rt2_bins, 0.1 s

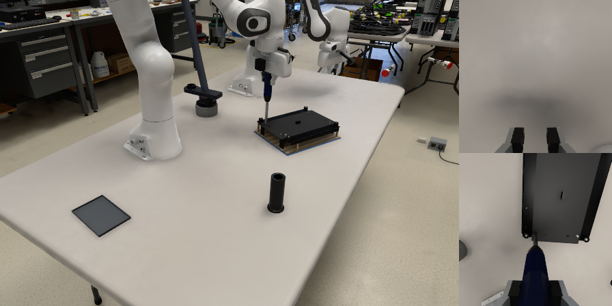R 326 -50 987, 0 0 -100, 92 -40 0, 29. L 401 501 891, 0 1 -100, -34 -94 -1, 24. Camera 842 -1113 1375, -47 72 -51, 84 54 -1

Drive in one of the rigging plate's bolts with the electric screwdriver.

0 128 128 128 128 128 128 255 128 128 128 128 128 128 177
